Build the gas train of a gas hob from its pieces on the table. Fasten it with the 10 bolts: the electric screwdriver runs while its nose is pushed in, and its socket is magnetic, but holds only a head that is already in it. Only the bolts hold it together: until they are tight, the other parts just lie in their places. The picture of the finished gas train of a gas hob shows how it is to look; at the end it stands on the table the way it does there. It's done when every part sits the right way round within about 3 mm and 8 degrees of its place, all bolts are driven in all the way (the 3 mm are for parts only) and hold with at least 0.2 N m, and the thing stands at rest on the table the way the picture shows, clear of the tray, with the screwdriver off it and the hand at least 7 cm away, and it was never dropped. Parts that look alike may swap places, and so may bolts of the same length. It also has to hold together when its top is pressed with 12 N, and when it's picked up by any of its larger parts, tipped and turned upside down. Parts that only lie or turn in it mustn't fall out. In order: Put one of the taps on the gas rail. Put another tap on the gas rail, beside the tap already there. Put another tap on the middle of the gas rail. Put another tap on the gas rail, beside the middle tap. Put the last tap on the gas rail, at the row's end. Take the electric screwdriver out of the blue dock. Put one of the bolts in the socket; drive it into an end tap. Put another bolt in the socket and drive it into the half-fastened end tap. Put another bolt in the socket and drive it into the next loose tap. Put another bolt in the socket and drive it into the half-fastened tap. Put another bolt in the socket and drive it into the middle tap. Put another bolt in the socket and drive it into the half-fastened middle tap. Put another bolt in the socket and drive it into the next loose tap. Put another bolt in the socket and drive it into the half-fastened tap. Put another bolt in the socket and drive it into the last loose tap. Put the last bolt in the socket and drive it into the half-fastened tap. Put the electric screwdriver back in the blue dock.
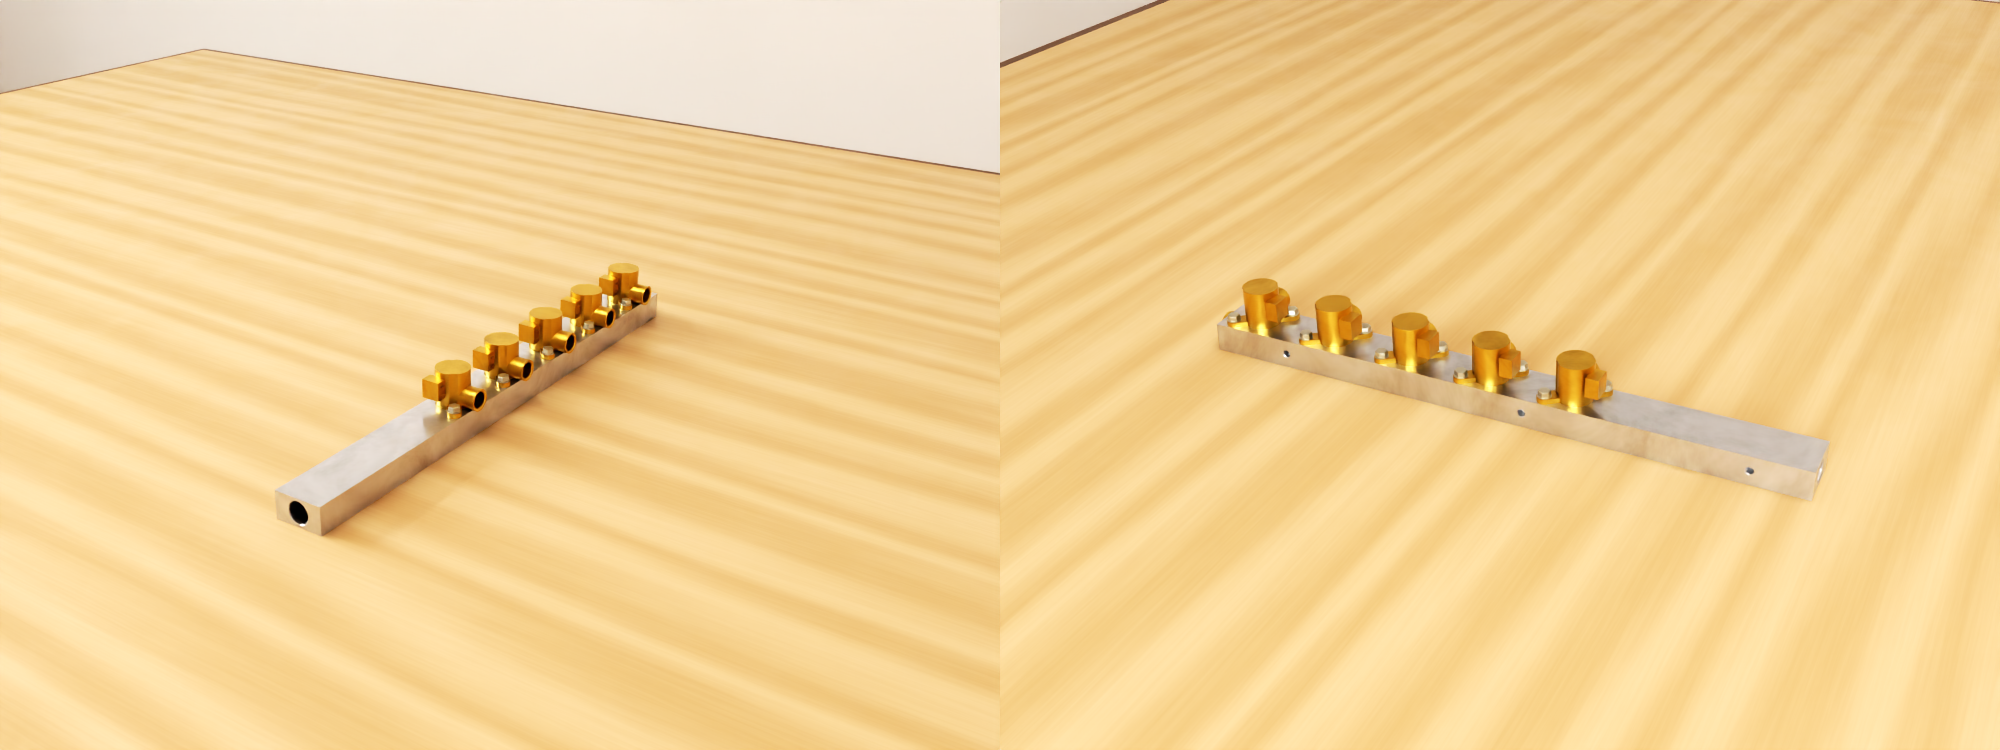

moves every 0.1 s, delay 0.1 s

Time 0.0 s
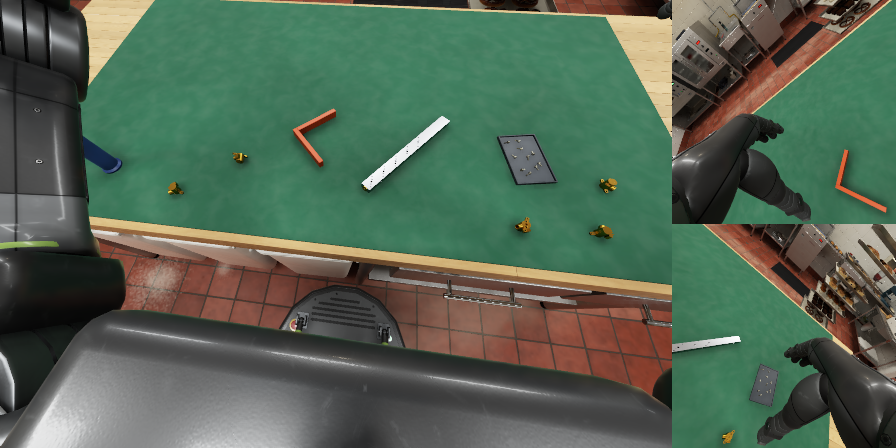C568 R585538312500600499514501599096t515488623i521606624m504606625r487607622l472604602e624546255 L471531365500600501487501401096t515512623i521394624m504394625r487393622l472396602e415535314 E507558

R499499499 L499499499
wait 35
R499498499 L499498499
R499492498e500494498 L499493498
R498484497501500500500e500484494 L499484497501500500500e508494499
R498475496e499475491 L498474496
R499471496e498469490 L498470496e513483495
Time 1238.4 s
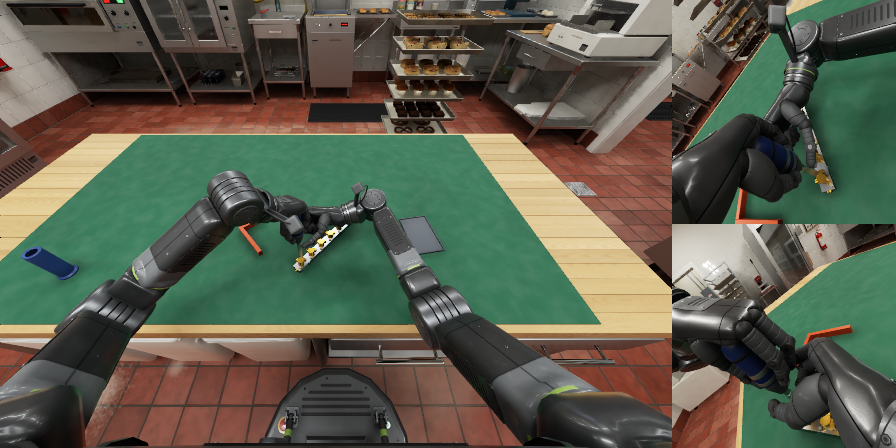C549 R477617337441531426422501563025t515519624i515574625m507544568r490541561l478540555e554610286 L477610338500600500451500413025t519476624i524436626m505437624r490457556l478458551e405598281 E500546

Rt500501501m499499505r500498504
R501501499501502499500m500499504r500500502l500500502
R502503499502505497500m500500502r500500502
R505507500503510493500m500500501e518509490
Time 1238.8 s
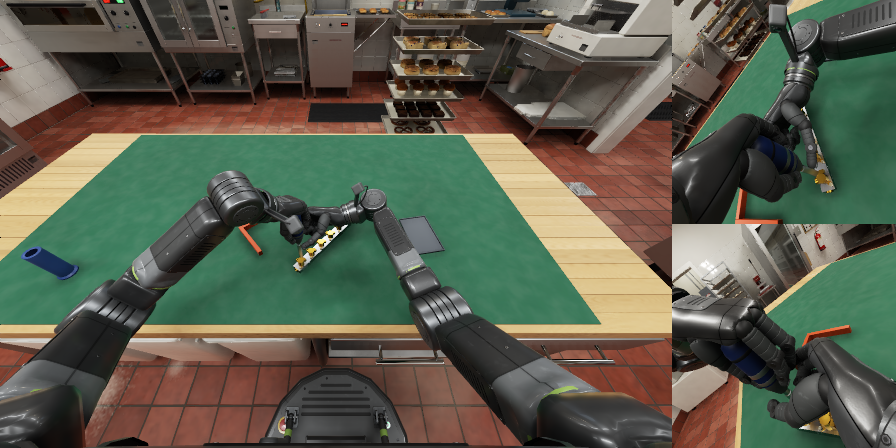C549 R477618337439534428424501565023t515520625i515573625m506543574r490540565l479539559e555612285 L477610338500600500451500413025t519476624i524436626m505437624r490457556l478458551e405598281 E500546

R510509502505515488500r500501501e534510488
R518511503506520485500e546507487
R524510505507522484500e550503487 L501498499
R526509506507522484500
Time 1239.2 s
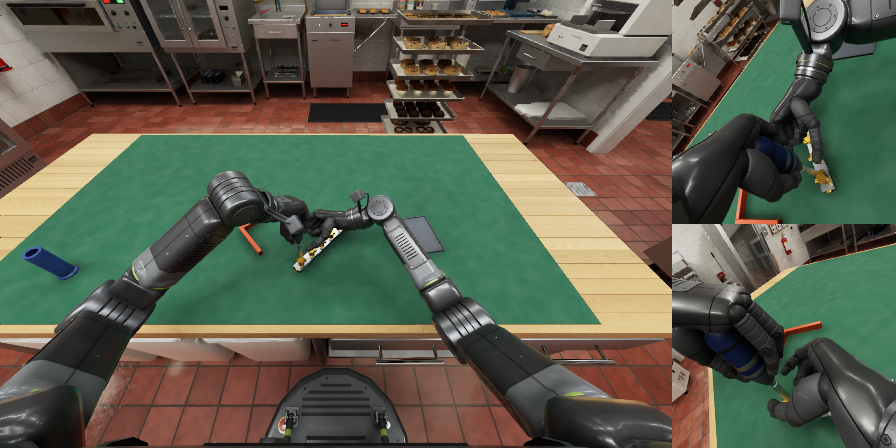C549 R483623340432551448444508582023t515520625i515573625m506543574r490541566l479539559e571614280 L477610338500600500451500413025t519476624i524436626m505437624r490457556l478458551e405598281 E500546

R525509506507521484500
R521510505506518487500
R516512505505514490500
R510514503503508494500
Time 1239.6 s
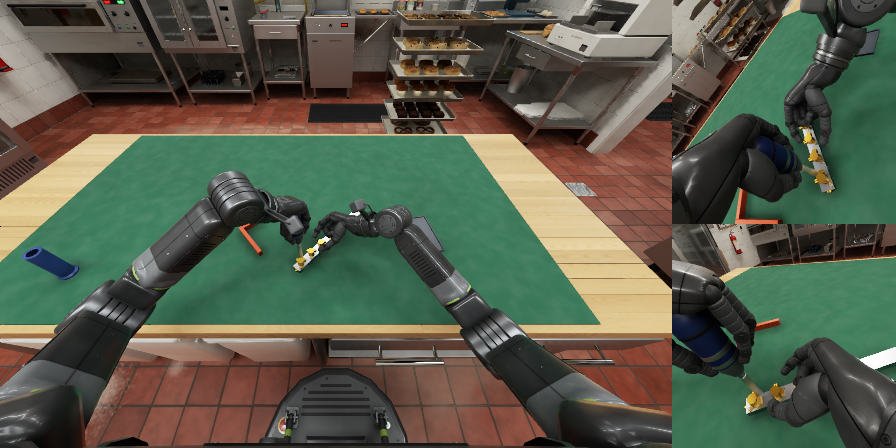C550 R487626339432566469466509594023t515520625i515573625m506543574r490541566l479539559e575613272 L473608334500600500451500413025t519476624i524436626m505437624r490457556l478458551e401596278 E500546

R505514501502504497500
R502514500
R501510500
R501506500
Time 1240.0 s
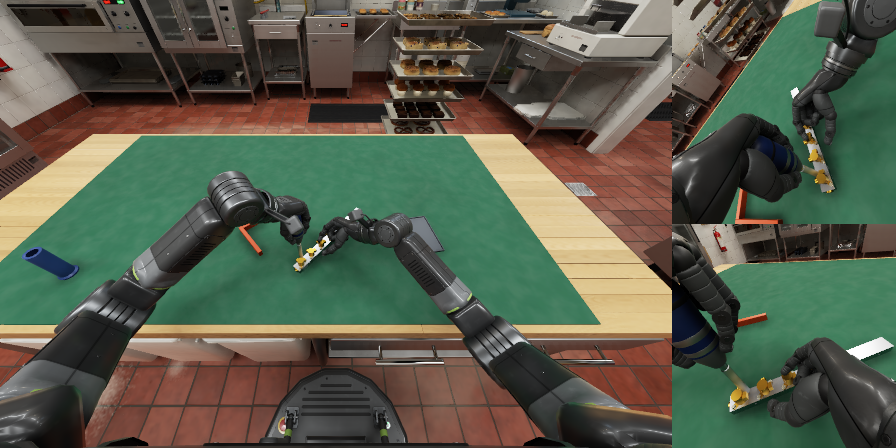C549 R493633344433570474471508596023t515520625i516573625m506543574r490541566l479539559e580617273 L477610338500600500451500413025t519476624i524436626m505437624r490457556l478458551e405598281 E500546

R502505499
R502505498499500499500i498502501
hold
hold
hold
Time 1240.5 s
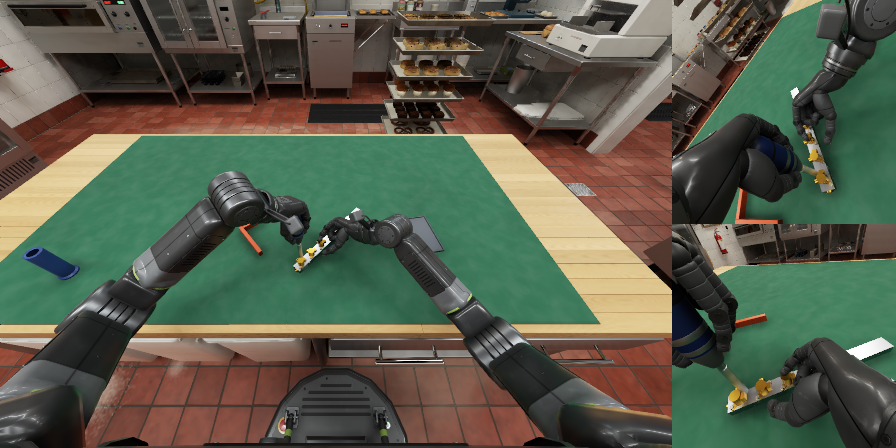C549 R493634345432569475471507596022t515520625i516572625m506543574r490541566l479539559e580617273 L477610338500600501451501413025t519476624i524436626m505437624r490457556l478458551e405598281 E500546

Ri497503500
hold
Ri496503500
Ri496504500
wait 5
Ri496505501 Lt502466487
hold
hold
hold
hold
Ri497506500 L501497500
hold
L501496500
Ri497506500
hold
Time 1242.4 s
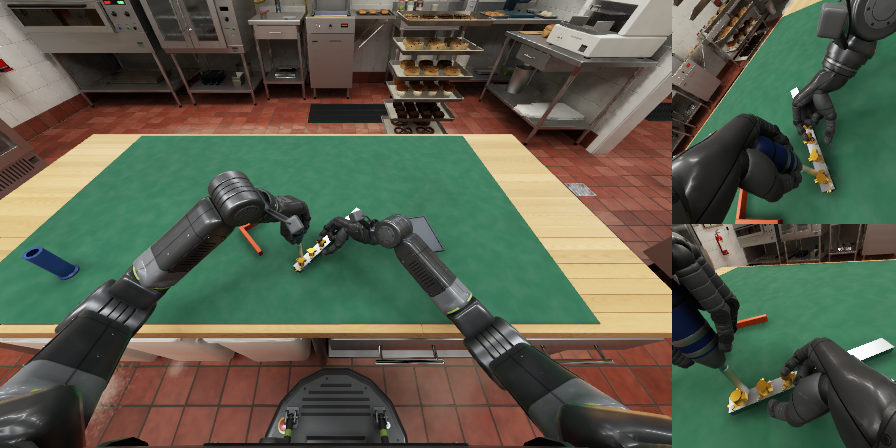C549 R493633345432569475471506596022t515520625i515572626m506543574r490541566l479539559e580617273 L477610338500600500451500413025t519476624i524436626m505437624r490457556l478458551e405598282 E500546

L501495499
Ri497507500 L501494499t501466488
L500493499
Ri496507500 L500493499
R502505499 L500489500t501467488
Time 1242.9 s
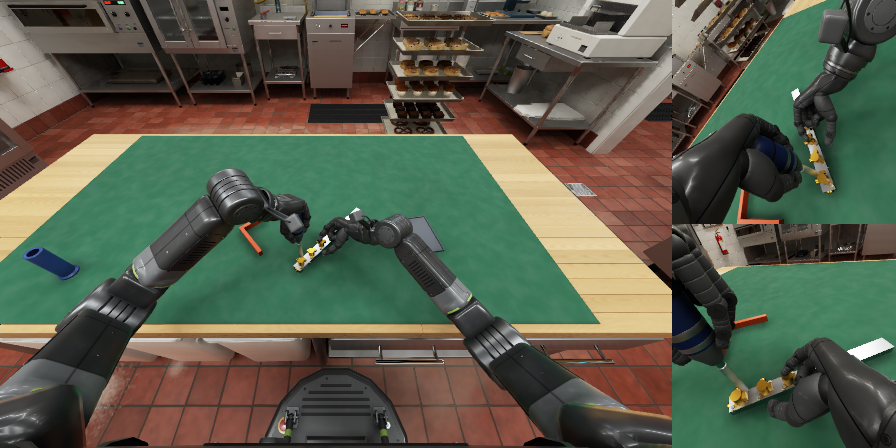C549 R493633345432569475471506596023t515520625i515573625m506543574r490541566l479539559e580617273 L477609338500600501451501413025t519476624i524436626m505437624r490457556l478458551e405597282 E500546

R501502499i496507500 L501482500t501468488m500514493
R501496499 L501474500t501468489i497518494
R501488500 L502468500t501469489
R502482500i498504500 L501465500
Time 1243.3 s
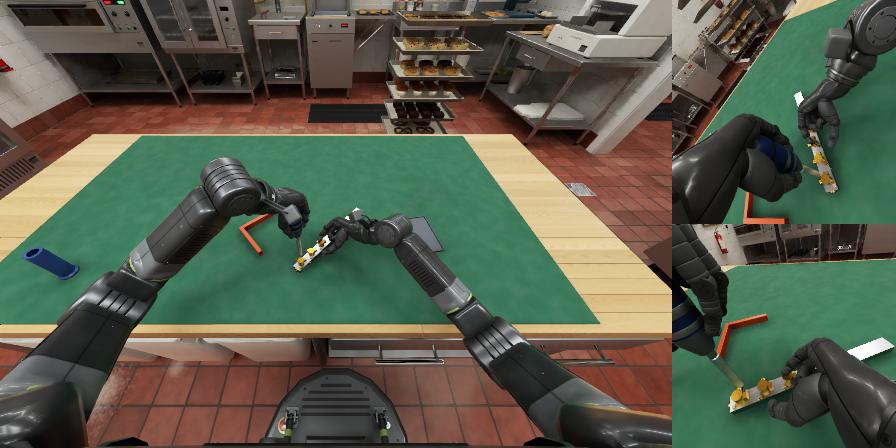C549 R493633345433570474471508596025t515520625i513578625m506543574r490541566l479539559e581617274 L477601338500600501451501413025t519476625i523435626m505437624r490457556l478458551e407593287 E500546

R502479499i501496500 L501463499m500513494
R502485498i502494500 L500465498
R501491499 L500468498
L500475499
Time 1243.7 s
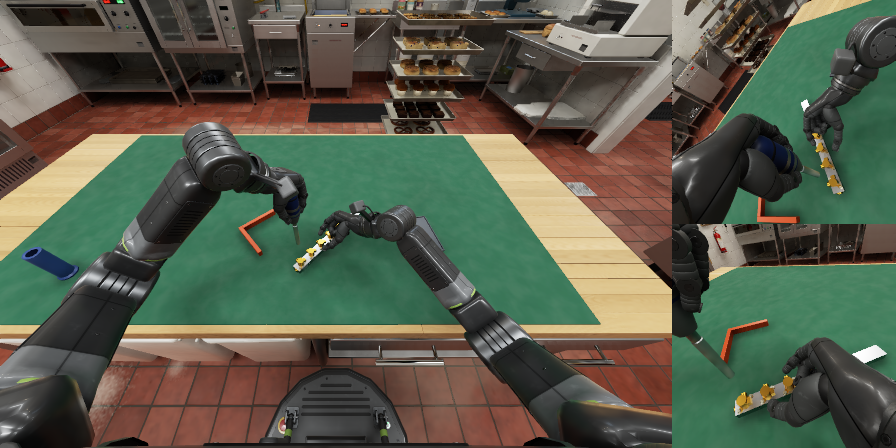C549 R493626344433570474472508596024t515520625i515576626m506543574r490541566l479539559e581616275 L477588338500600500451500413025t519476625i523435626m505437624r490457556l478458551e409587292 E500546

Ri500498500 L500483499e498487507
L500491499
L500495499
hold
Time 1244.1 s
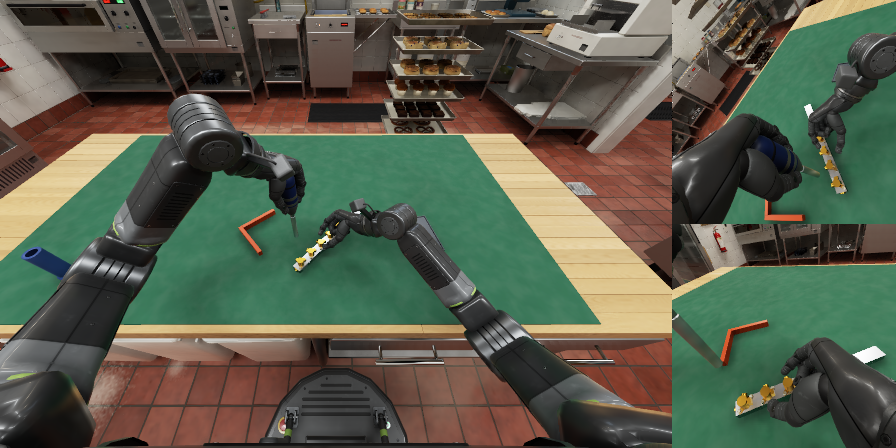C550 R490624341433570474472508596023t515520625i515574626m506543574r490541566l479539559e577613271 L473580334500600500451500413025t519476625i523435626m505437624r490457556l478458551e404581291 E500546

hold
hold
Lt500469489
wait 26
Lt499469489
hold
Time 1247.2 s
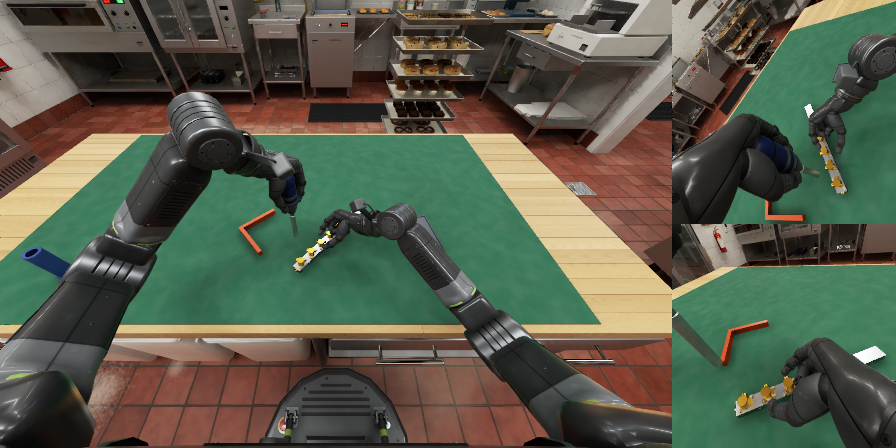C549 R494626344433570474472508595023t515520625i515574626m506543574r490541566l479539559e581615275 L477582338500600500451500413025t519476625i523435626m505437624r490457556l478458551e409583294 E500546

hold
Lt500469489
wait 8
Lt501469490
hold
hold
Li498517494
Lt501470490
hold
hold
Lt501468489
Lm501514493
hold
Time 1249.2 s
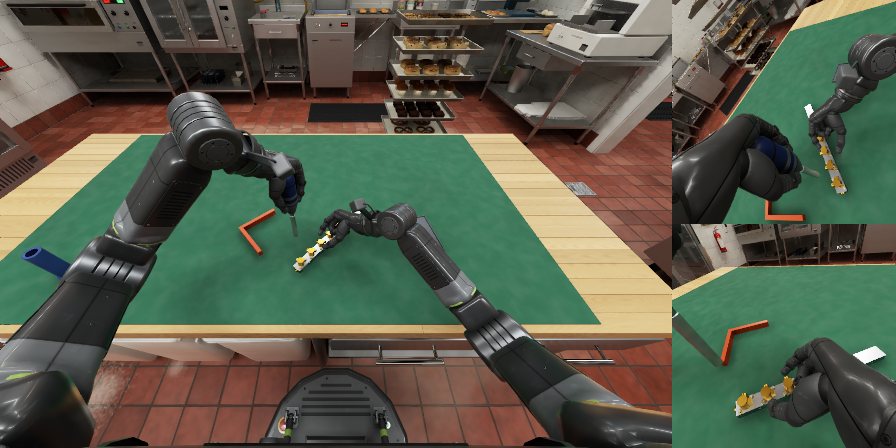C549 R494626344433570474472508595023t515520625i515574626m506543574r490541566l479539559e581615275 L477582338500600500451500413025t518476625i523436626m506437624r490457556l478458551e409583294 E500546

hold
Lm499514494
hold
hold
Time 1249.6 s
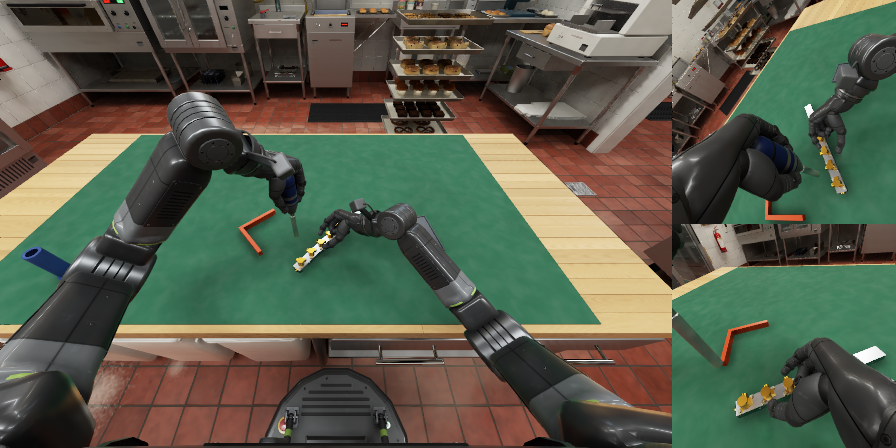C549 R494626344433570474472508595023t515520625i515574626m506543574r490541566l479539559e581615275 L477582338500600500451500413025t518476625i523436626m506437625r490457556l478458551e409583294 E500546

Lt502469489
hold
hold
hold
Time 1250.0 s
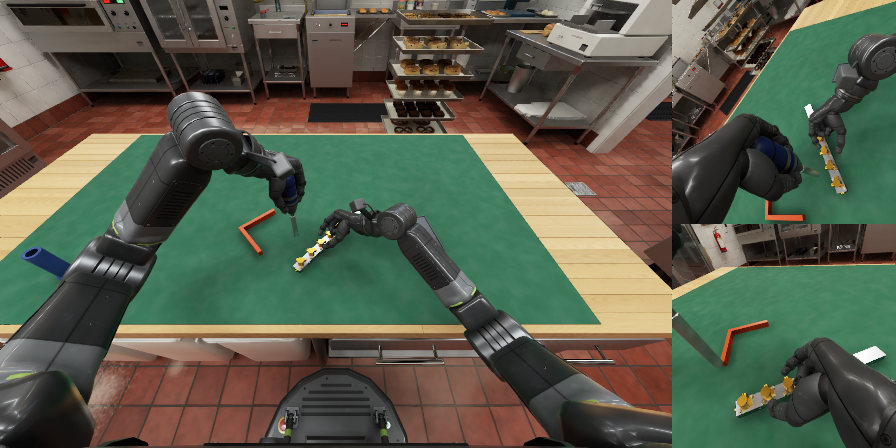C549 R494626344433570474472508595023t515520625i515574626m506543574r490541566l479539559e581615275 L477582338500600500451500413025t519476625i523436626m506437625r490457556l478458551e409583294 E500546

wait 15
Lt502469489
hold
hold
hold
hold
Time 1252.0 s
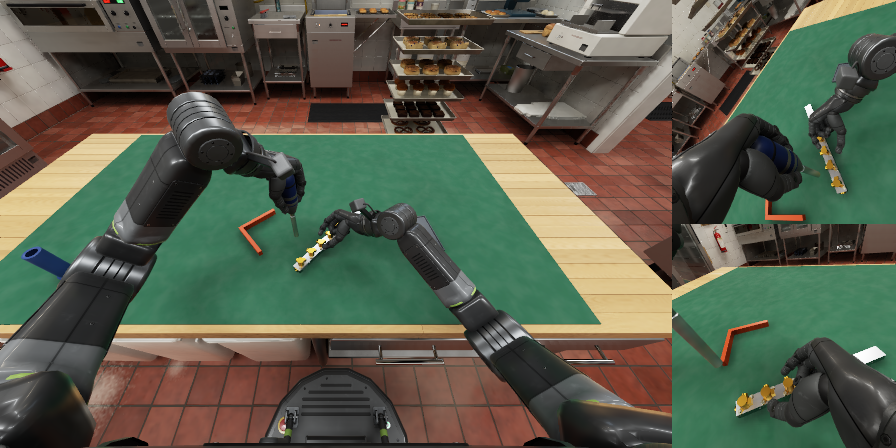C549 R494626344433570474472508595023t515520625i515574626m506543574r490541566l479539559e581615275 L477582338500600500451500413025t519476625i523436626m506437624r490457556l478458551e409583294 E500546

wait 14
Lt501469489
Lm500514493
hold
hold
hold
hold
hold
hold
hold
hold
hold
hold
hold
Li498516494
hold
hold
Li498517494
Lt501468488
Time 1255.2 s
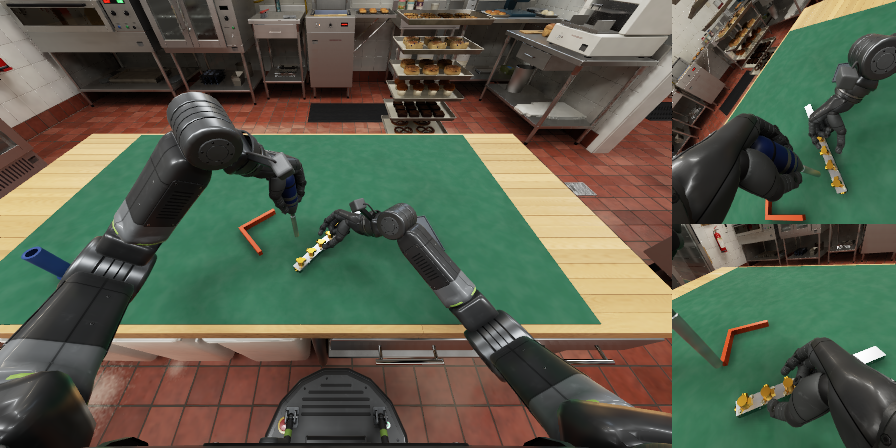C549 R494626344433570474472508595023t515520625i515574626m506543574r490541566l479539559e581615275 L477582338500600500451500413025t519476625i523436626m507437624r490457556l478458551e409583294 E500546

Lt502467488m498514493
hold
hold
Lm500514493
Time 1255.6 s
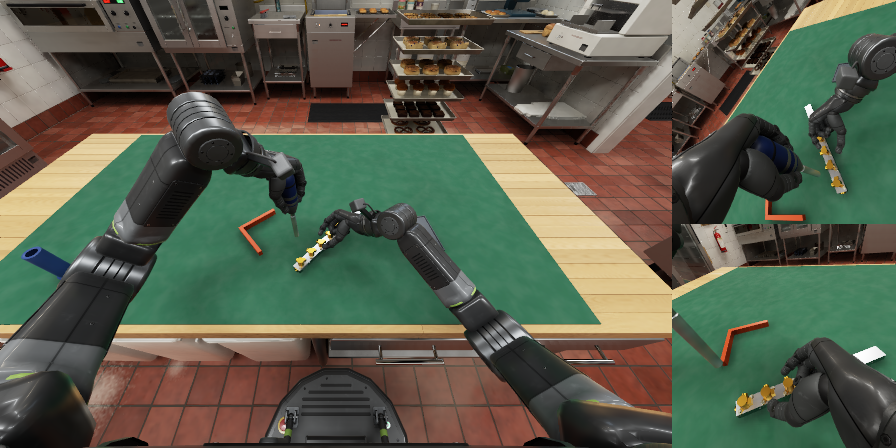C549 R494626344433570474472508595023t515520625i515574626m506543574r490541566l479539559e581615275 L477582338500600500451500413025t520476625i523436626m505437624r490457556l478458551e409583294 E500546

Li498518494
Lt501467488m500515493
hold
hold
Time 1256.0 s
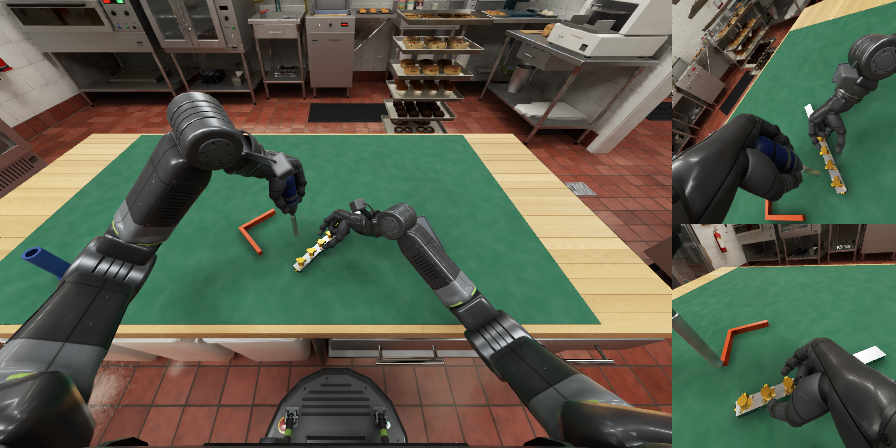C549 R494626344433570474472508595023t515520625i515574626m506543574r490541566l479539559e581615275 L477582338500600500451500413025t520476625i524436626m505437624r490457556l478458551e409583294 E500546

Lm500514493
Lt501468488
Lt501468489i497517494
Lt501469489
hold
Lm500513494
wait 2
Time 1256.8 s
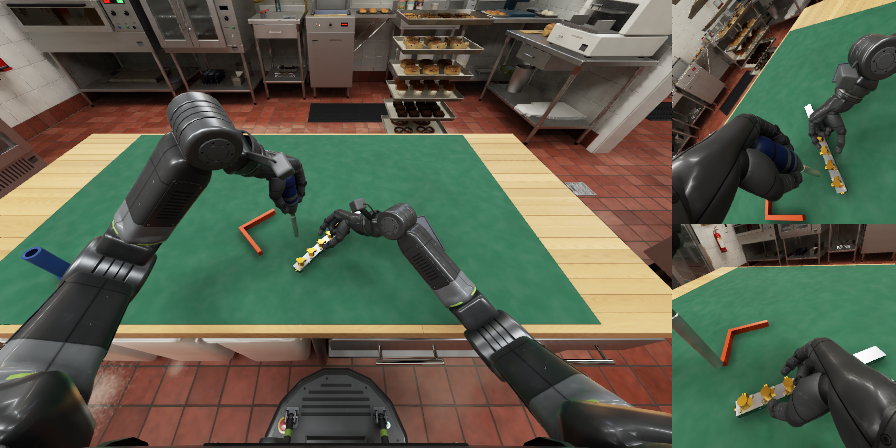C549 R494626344433570474472508595023t515520625i515574626m506543574r490541566l479539559e581615275 L477582338500600500451500413025t520476625i524436626m507437624r490457556l478458551e409583294 E500546

hold
hold
hold
hold
hold
Lt501470490
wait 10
Lt502470490
hold
hold
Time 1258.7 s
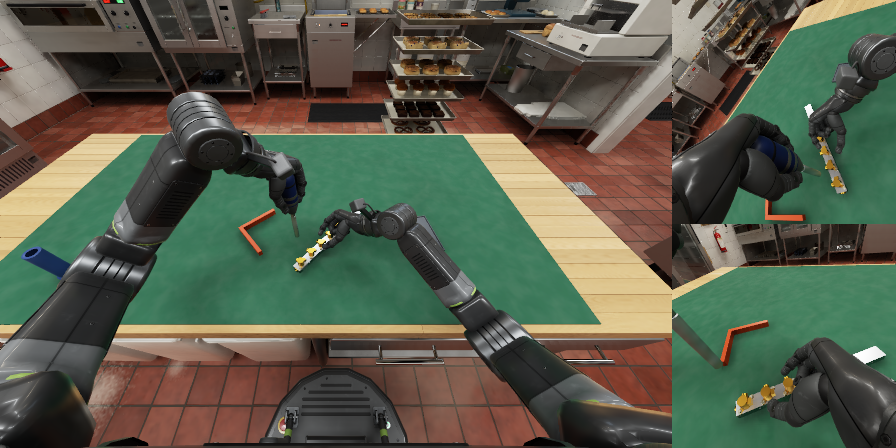C549 R494626344433570474472508595023t515520625i515574626m506543574r490541566l479539559e581615275 L477582338500600500451500413025t520476625i524436626m507437624r490457556l478458551e409583294 E500546

hold
hold
hold
hold
hold
hold
hold
hold
hold
Lt500470490
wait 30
R501498498500500499500 L499498498
